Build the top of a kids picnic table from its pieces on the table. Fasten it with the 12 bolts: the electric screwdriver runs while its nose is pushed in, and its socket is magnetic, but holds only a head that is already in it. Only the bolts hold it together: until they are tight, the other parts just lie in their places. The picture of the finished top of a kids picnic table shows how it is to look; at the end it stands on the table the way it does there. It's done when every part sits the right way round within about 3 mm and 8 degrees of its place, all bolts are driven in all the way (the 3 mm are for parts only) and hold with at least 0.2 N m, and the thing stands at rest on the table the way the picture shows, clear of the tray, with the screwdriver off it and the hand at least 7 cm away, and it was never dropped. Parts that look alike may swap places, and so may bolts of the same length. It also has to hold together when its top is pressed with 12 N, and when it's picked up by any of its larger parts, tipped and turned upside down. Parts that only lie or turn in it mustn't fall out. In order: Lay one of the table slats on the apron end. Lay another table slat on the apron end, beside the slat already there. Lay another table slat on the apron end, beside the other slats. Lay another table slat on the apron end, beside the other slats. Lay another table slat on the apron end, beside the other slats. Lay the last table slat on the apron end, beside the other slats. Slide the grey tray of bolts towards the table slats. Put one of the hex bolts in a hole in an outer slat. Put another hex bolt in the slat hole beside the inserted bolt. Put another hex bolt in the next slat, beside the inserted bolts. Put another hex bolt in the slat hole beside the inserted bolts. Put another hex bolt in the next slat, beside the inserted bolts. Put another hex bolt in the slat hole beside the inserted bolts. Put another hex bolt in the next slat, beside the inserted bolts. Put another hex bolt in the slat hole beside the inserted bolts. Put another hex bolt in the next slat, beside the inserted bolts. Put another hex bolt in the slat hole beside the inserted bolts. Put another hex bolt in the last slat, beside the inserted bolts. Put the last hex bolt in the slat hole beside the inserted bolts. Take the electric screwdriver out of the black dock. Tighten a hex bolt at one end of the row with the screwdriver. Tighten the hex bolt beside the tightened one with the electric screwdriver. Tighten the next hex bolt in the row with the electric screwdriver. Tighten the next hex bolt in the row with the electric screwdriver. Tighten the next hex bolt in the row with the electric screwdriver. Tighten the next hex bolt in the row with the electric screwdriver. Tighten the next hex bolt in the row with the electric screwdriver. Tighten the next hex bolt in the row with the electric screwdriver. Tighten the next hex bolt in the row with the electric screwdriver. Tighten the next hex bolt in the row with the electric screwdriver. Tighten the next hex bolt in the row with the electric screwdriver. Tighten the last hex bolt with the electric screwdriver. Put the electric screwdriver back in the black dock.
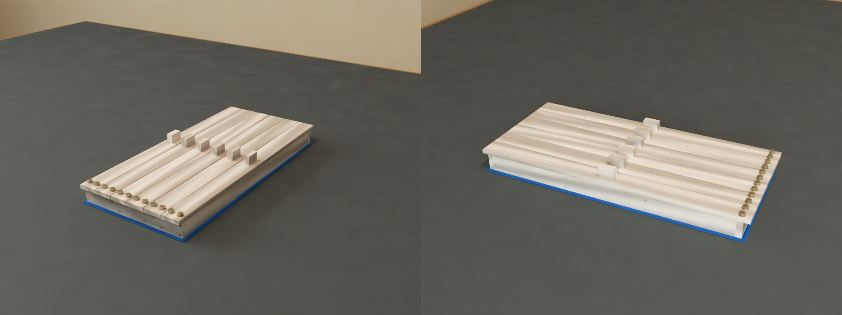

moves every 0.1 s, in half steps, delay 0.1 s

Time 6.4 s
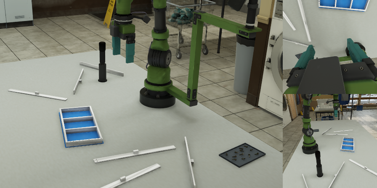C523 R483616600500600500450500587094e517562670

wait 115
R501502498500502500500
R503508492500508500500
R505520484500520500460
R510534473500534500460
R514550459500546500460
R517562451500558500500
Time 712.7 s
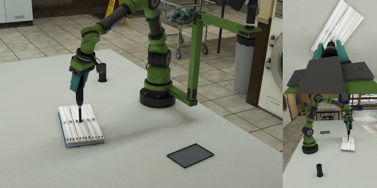C523 R438649604474595515550500587036e505569648

hold
hold
hold
hold
hold
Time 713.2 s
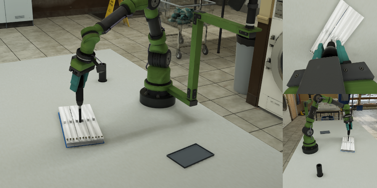C523 R438649604474595515550500587036e505569648

hold
hold
hold
hold
hold
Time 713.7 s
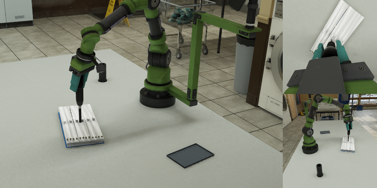C523 R438649604474595515550500587036e505569648

hold
hold
hold
hold
hold
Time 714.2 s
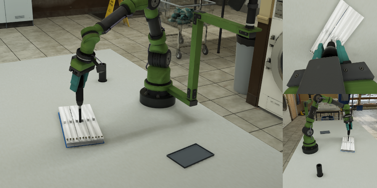C523 R438649604474595515550500587036e505569648

hold
hold
hold
hold
hold
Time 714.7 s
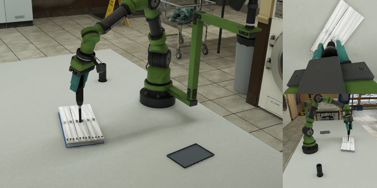C523 R438649604474595515550500587036e505569648

hold
hold
hold
hold
hold
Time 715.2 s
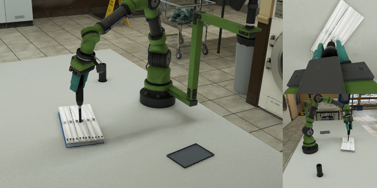C523 R438649604474595515550500587036e505569648

hold
hold
hold
hold
hold
